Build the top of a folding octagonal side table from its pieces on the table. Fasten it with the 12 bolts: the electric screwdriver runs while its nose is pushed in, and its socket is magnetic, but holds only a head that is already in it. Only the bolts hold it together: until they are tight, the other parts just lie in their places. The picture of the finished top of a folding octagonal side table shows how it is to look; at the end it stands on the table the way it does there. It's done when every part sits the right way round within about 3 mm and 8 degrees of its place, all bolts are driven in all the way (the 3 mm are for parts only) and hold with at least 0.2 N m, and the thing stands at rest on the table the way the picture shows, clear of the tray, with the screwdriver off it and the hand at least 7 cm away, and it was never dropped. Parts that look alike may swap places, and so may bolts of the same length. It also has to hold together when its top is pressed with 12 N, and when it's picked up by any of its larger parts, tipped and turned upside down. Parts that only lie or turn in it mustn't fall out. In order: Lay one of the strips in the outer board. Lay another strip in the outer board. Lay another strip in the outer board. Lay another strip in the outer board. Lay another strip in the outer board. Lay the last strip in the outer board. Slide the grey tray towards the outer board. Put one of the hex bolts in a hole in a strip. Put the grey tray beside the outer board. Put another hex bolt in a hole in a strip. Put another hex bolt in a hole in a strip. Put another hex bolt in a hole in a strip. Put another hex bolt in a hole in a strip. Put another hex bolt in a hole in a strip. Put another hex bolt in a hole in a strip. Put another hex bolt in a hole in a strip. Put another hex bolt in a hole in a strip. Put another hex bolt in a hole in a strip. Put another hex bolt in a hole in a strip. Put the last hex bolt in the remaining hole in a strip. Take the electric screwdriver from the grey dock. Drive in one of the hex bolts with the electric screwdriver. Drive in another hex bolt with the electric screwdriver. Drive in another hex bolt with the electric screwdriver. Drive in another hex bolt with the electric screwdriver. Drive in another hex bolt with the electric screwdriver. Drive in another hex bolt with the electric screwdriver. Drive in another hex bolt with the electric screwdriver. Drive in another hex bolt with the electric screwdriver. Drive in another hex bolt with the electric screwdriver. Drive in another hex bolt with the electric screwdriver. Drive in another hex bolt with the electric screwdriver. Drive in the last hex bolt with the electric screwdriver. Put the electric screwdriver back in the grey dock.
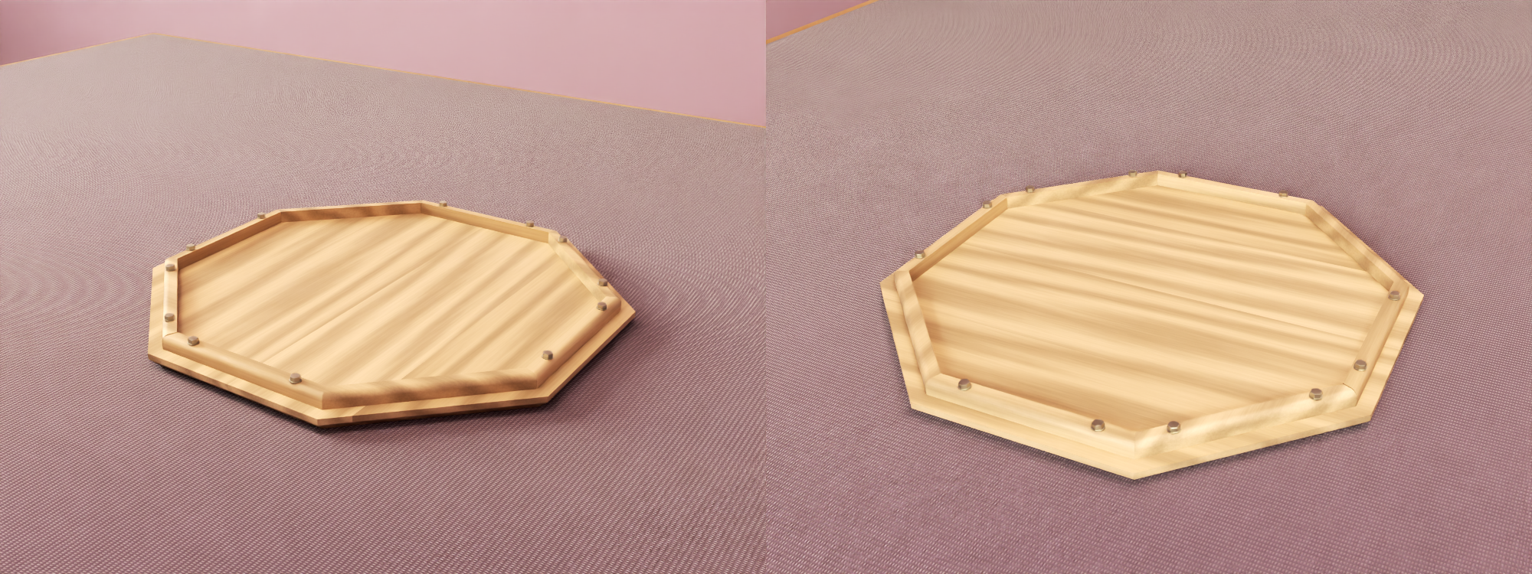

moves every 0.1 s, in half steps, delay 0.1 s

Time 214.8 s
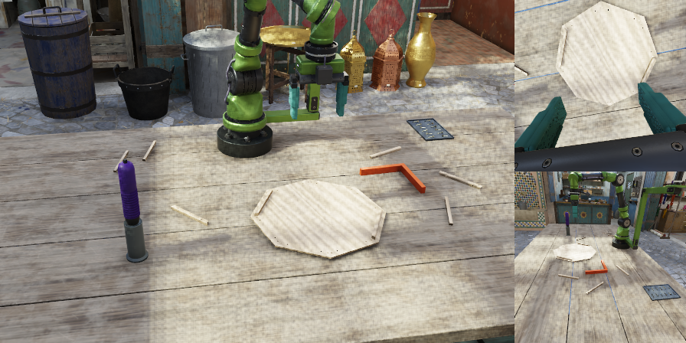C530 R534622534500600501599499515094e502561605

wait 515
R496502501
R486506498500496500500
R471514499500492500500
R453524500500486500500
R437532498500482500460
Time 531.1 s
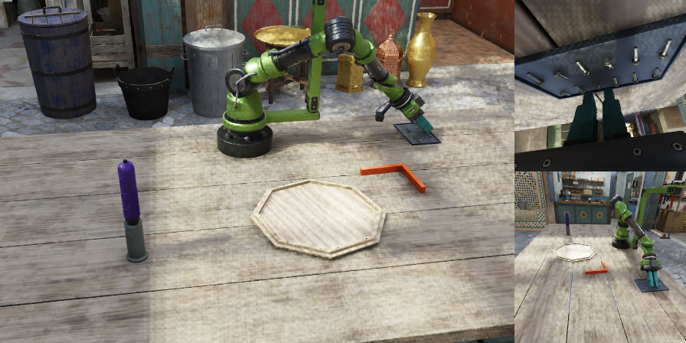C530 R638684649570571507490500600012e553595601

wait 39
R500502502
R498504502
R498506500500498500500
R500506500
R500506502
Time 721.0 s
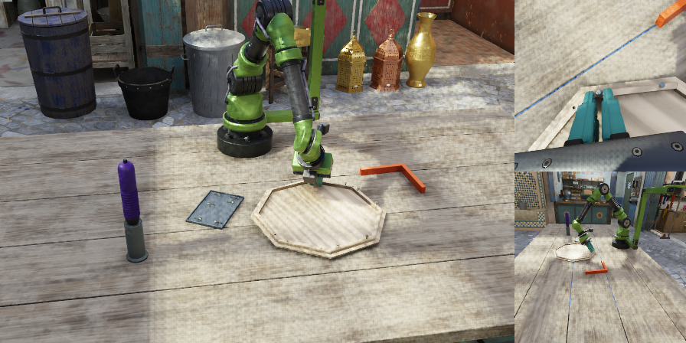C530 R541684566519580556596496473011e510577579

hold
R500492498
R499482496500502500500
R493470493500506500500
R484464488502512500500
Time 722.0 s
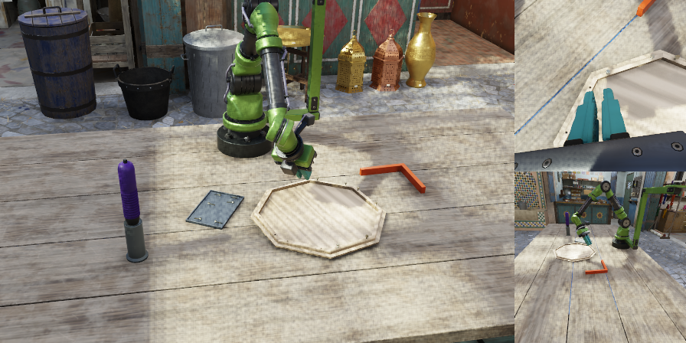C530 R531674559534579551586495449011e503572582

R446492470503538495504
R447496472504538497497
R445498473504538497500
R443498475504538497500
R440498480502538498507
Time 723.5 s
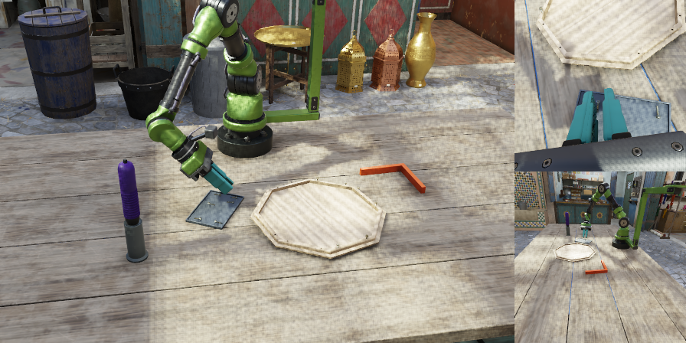C530 R483676543570572495494499400013e478574581

R455514499502526498500
R467516499502520498500
R482520501500512500500
R492522501500506500500
R496518501
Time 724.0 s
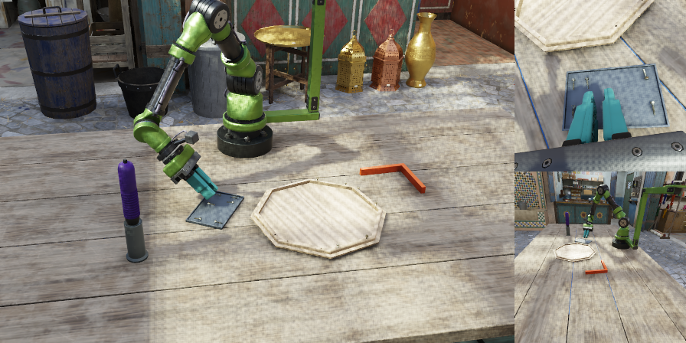C530 R474681543569570482475500403013e472577580

R498510498
hold
R500502500
hold
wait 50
R500504500
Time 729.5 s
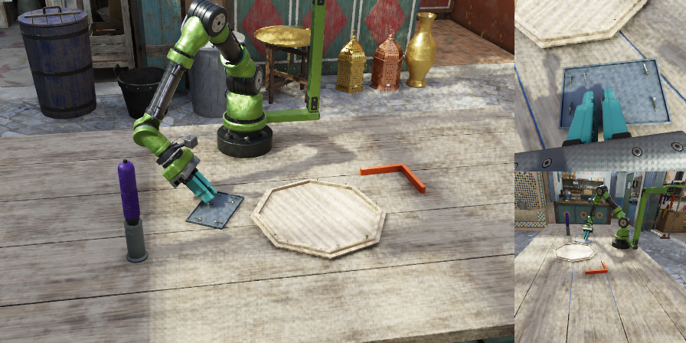C530 R473683543569570482475500403013e471578578

R500506500
R502508500
R502508500
R500508500
R500506500
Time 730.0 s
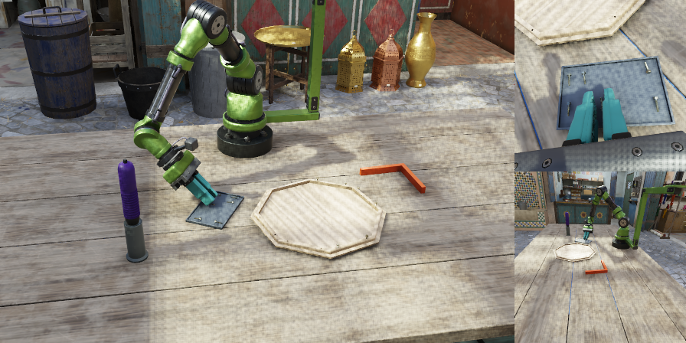C530 R473684543569570482475500403013e471579577

R500504500
R500504500
hold
hold
R500500500500500500487
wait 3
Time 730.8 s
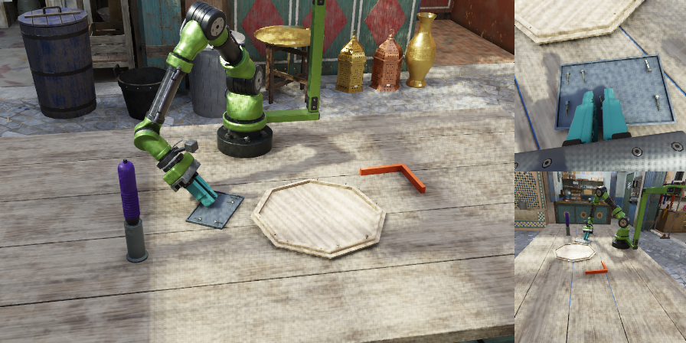C530 R473685543569570482475500403013e470580576

hold
hold
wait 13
R500498500
R500492500
R502482498500500502500
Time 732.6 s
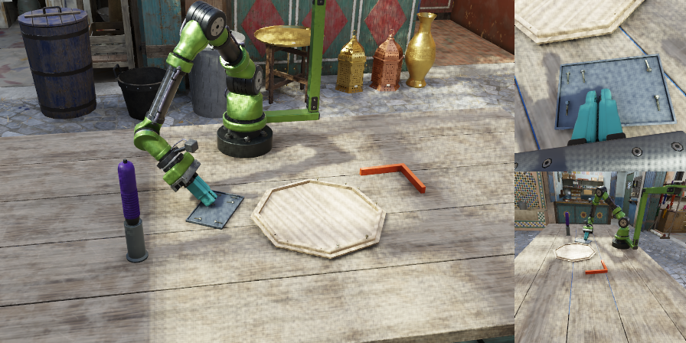C530 R473685543569570482475500403006e470580577

R507470495499498504500
R515462491497494509500
R524466484494488515500
R535472476491484520500
R540480471490480524500
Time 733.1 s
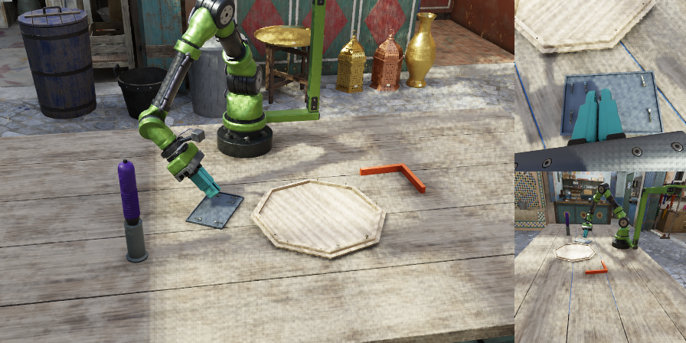C530 R476678541564575483479496402006e477574582

R543484466488480528500
R547484464486478529500
R549486464486478529500
R547490464486478529500
R545492464489480530500
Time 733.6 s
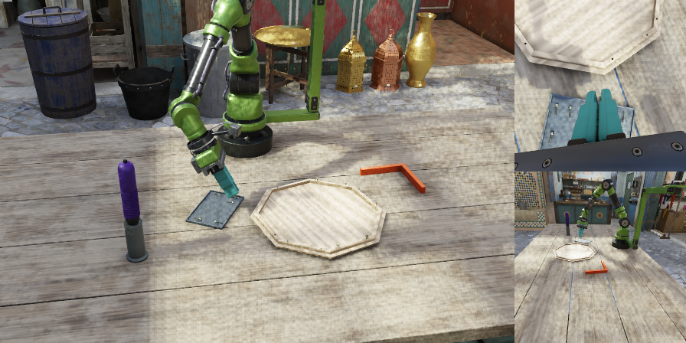C530 R489673532547587486502483401006e489568588

R545492464489480530500
R545492466486478529500
R545494466486478529500
R547496466488478528500
R549498466488478528500
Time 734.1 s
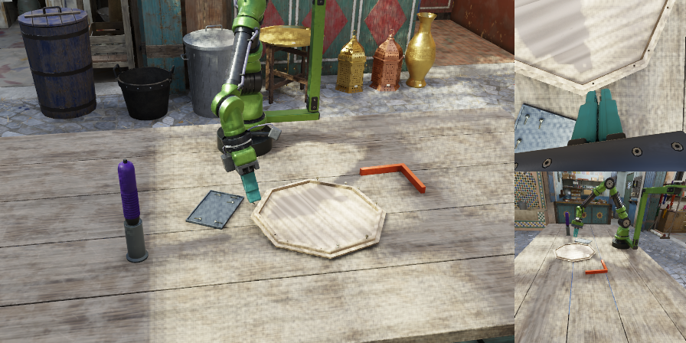C530 R501671523524595482527476407006e500566591

R549500466488478528500
R547502468488480528500
R545502468486480529500
R547502466486478529500
R547504466488478528500
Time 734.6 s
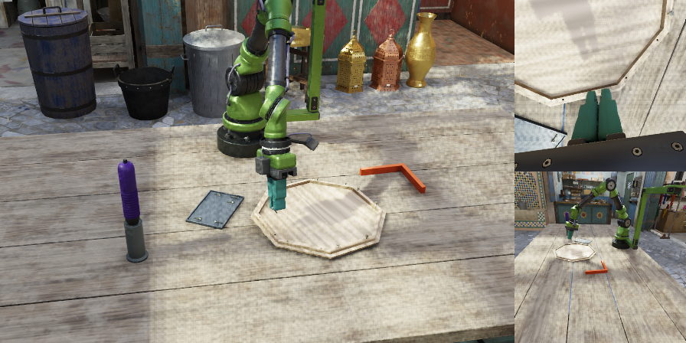C530 R514671514502597474551477417006e514570591

R547508466488478528500
R547510466486478529500
R547510466486478529500
R545510464488480528500
R541512467488480528500
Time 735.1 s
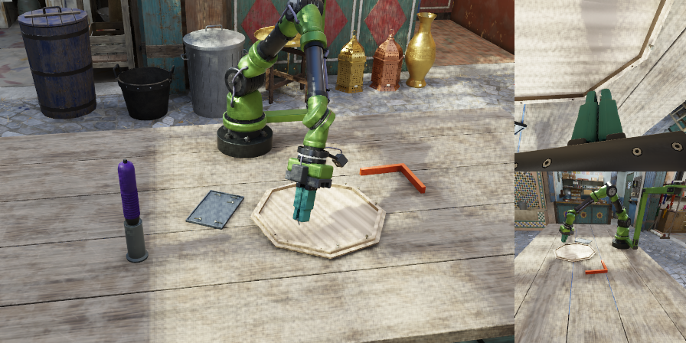C530 R527673504483591462573485433006e531578591

R540512471490482526500
R533512476491486520500
R523512482494488513500
R516516489495492509500
R511520494497496507500
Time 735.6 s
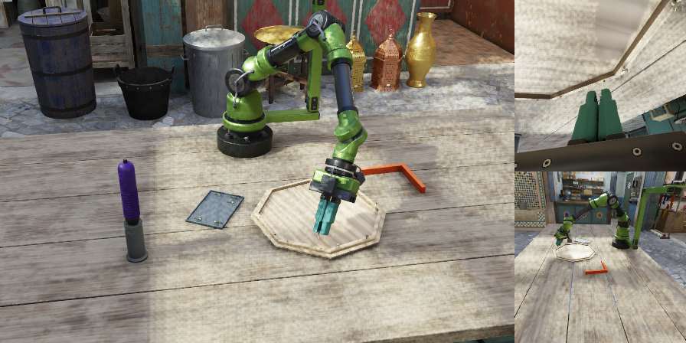C530 R536676497471582451584497445006e543589592

R506518499
R500514500500498500500
R498512500
R500508500
hold
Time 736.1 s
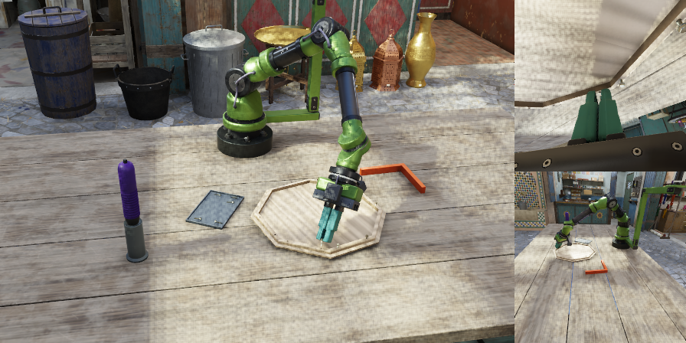C530 R538681496470581449585499448006e546593591

hold
hold
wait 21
R498500502
R495502507
R495502509
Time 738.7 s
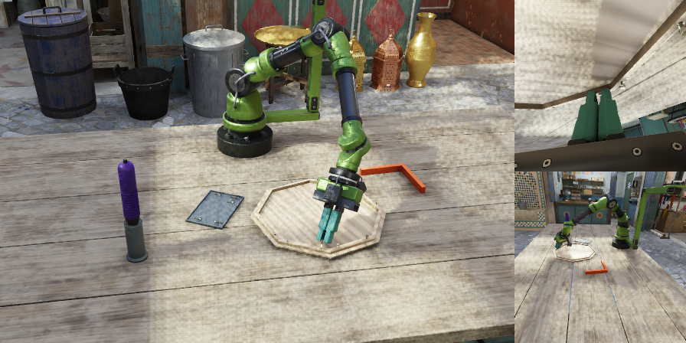C530 R538681497470581449585499448006e546593591

R495500507
R497500507
hold
hold
R500500502
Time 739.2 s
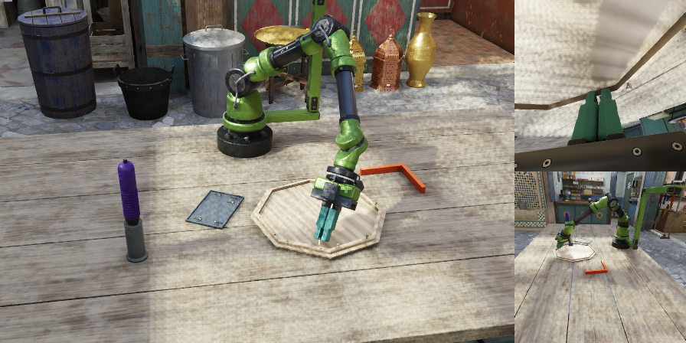C530 R537681498470581449585499448006e546592592

hold
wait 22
R496500503
R495500507500500502500
R497500507
R499500506
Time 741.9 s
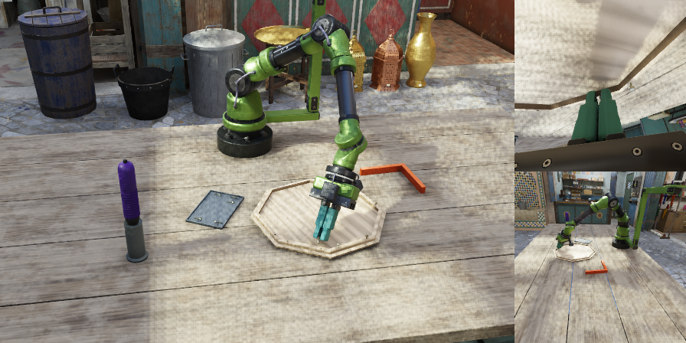C530 R536681499470581449585499448006e546592593

R497500505
R497500505
hold
hold
hold
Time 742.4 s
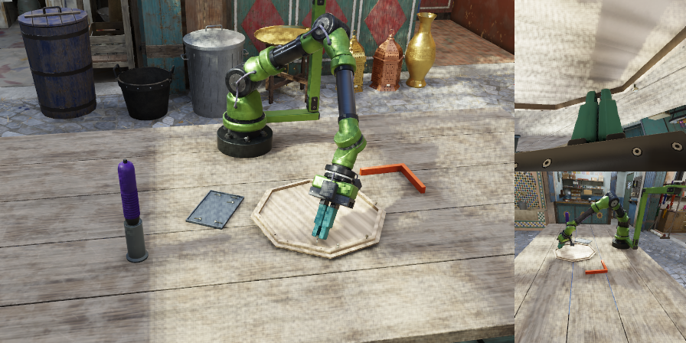C530 R536681501470581450585499448006e546591594

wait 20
R500502500
hold
R502504500
R502504500
hold
hold
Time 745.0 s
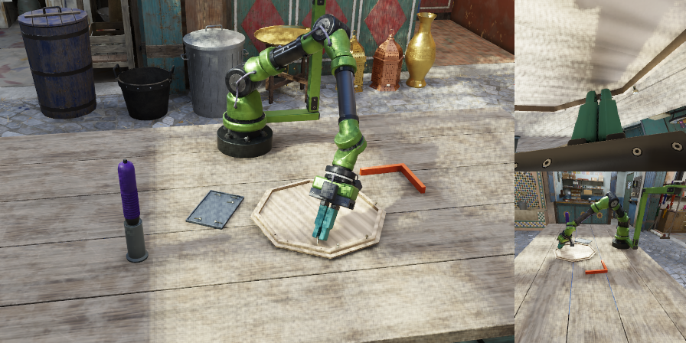C530 R536682501470581450585499448006e547592594

hold
R500502502
R498502502
hold
R498500498
R500502498
hold
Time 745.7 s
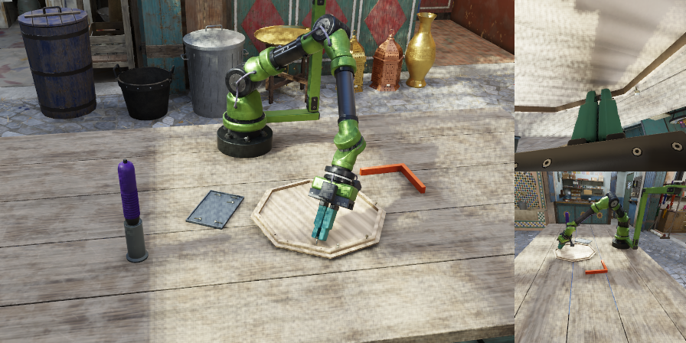C530 R536682501469581450585499448006e547592594

hold
hold
R500502500
R500506500
R500506500
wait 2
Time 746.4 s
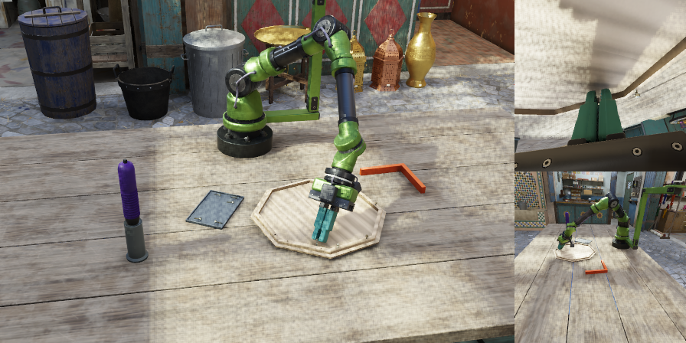C530 R536683501470581449585499448006e547592593

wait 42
R500500500500500500515
R500500500500500500505
hold
hold
hold
hold
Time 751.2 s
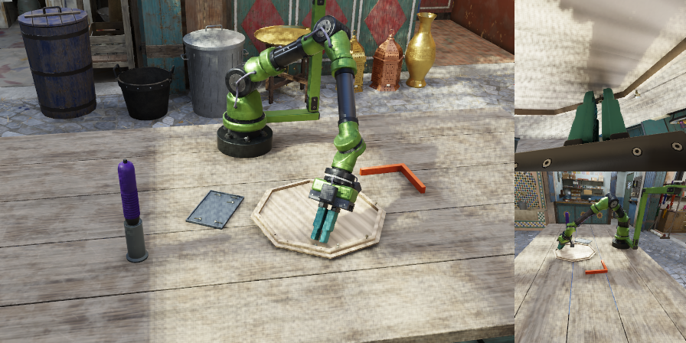C530 R536683501470581450585499448011e547592593

hold
R500494498
R500484498
R496472503502496502500
R491464510507494503500
R486470514511488504500
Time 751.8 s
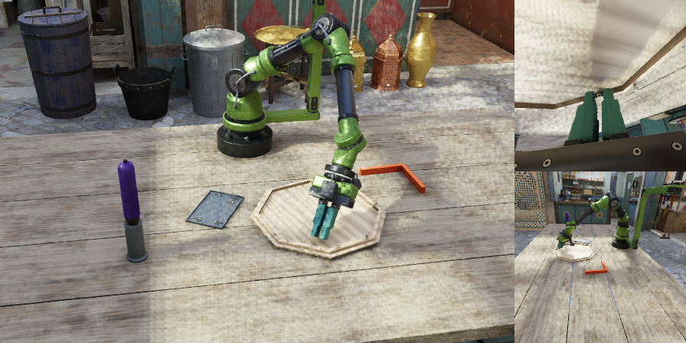C530 R536680501470581450586500449011e546590594

R481480519517482505500
R474488527522478509500
R470492527524476510505
R468494530526476512500
R466492530526474512500
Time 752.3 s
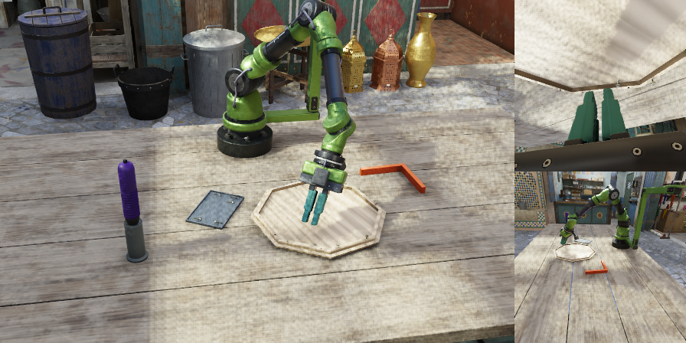C530 R530675507472587459593513465011e536581594

R466492530526474510500
R468494530526474510505
R468494528526474510497
R466496528526474510500
R466498528524474512500
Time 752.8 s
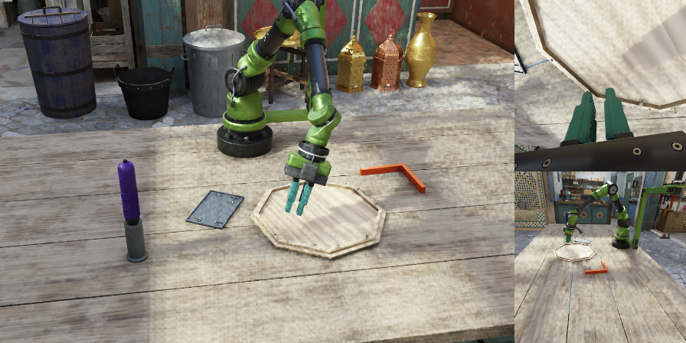C530 R521673515472592474596528494016e526575592

R468498530524474512500
R468500530526476510500
R468500528526476510500
R468500528526474510500
R466500526526474512500
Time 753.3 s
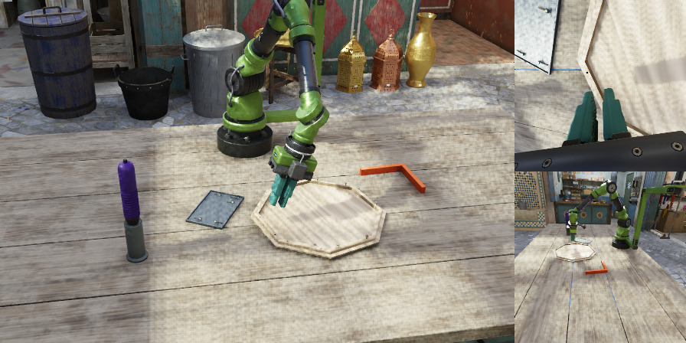C530 R512673522467594489591535524013e521573591

R468500526526474512500
R470500527526474510500
R472500527526474510500
R469502523524476512500
R469504523524476512500
